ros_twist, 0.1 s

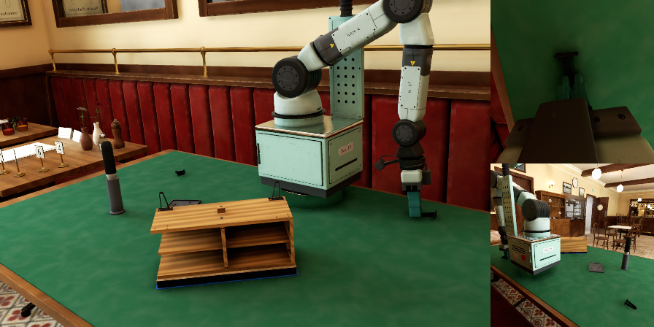R -31 328 15, 3 12 -99, 95 31 7, 11. Camera 1178 846 573, -69 -66 -30, -67 74 -8

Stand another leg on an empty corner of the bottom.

twist: {linear: {x: 0.000, y: 0.000, z: 0.000}, angular: {x: 0.00, y: 0.00, z: 0.00}}
gripper: {position: 0.006}
